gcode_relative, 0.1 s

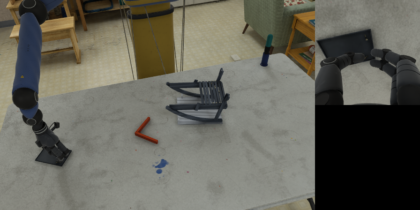R 848 -656 32, 4 10 -99, 68 73 10, 13, tips 0 -19 159, 15 17 160, -15 17 160. Base. Camera 1745 -293 1038, -74 11 -66, 21 98 -7

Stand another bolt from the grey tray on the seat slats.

G91 G1 X-5.8 Y4.3 Z-2.5 A0.1 B-0.8 C2.2 S16.6
M100 (thumb) 0.0 6.0 -0.9
M100 (index) 0.0 -5.0 0.1
M100 (middle) 0.0 -5.0 0.1
